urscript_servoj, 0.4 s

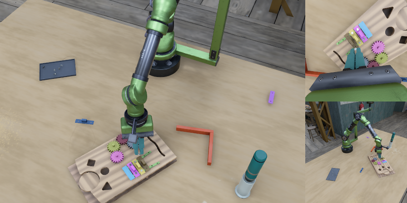R joints -33 32 -25 103 -140 -44 -28, 455 126 69, 19 12 -97, 52 -85 0, 6. Camera 936 397 993, -57 -26 -78, -42 91 0
servoj([-0.5799, 0.5614, -0.4396, 1.7934, -2.4440, -0.7761, -0.4887])
rq_move(238)

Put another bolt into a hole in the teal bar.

servoj([-0.5739, 0.5864, -0.4295, 1.7857, -2.4344, -0.7576, -0.5020])
rq_move(255)
